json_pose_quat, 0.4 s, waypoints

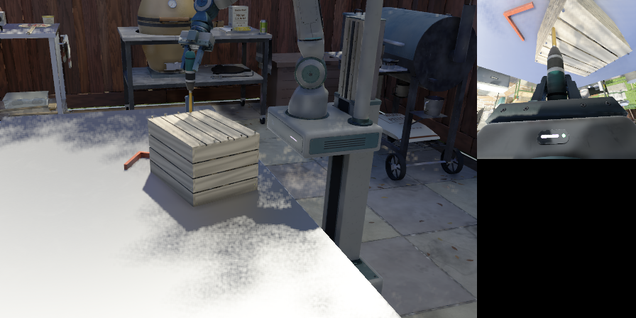R 508 -3 349, 38 44 -81, -77 64 -1, 34. Base. Camera 855 1555 662, -30 -88 -37, -95 31 2
{"arm": {"position": [0.508, -0.003, 0.349], "rotation": [0.278, -0.403, 0.863, 0.124], "gripper": 0.034}, "base": [0.000, 0.000, 0.000]}

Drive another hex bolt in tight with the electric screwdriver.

{"arm": {"position": [0.508, -0.004, 0.352], "rotation": [0.276, -0.403, 0.863, 0.127], "gripper": 0.000}}
